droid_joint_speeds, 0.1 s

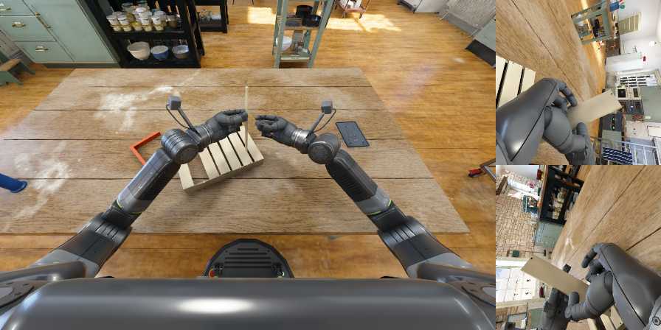R joints 29 34 -34 113 61 -31 101, 497 -18 957, 9 99 15, 88 -1 -47, 30, tips 16 16 107, 16 78 107, 6 43 74, -10 40 66, -22 39 59. L joints 30 29 -35 117 39 -36 122, 506 0 980, 21 -97 16, -86 -10 49, 20, tips 17 -23 107, 17 -70 108, 6 -46 63, -10 -43 56, -22 -42 51. Torso joints 248. Base. Head 0 53. Camera 104 0 1322, 53 0 -85, 0 -100 0

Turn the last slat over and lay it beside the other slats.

[0.01, 0.14, 0.01, -0.02, 0.25, 0.07, -0.15, 0.69, 0.000, 0.000, 0.000, 0.000, 0.000, 0.000, 0.000, 0.000, 0.000, 0.000, 0.000, 0.000, 0.000, 0.000, 0.000, 0.00, 0.00, 0.00, 0.00, 0.00, 0.00, 0.00, 0.95, 0.000, 0.000, 0.000, 0.000, 0.000, 0.000, 0.000, 0.000, 0.000, 0.000, 0.000, 0.000, 0.000, 0.000, 0.000, 0.000, 0.000, 0.000, 0.00, 0.00, 0.00]
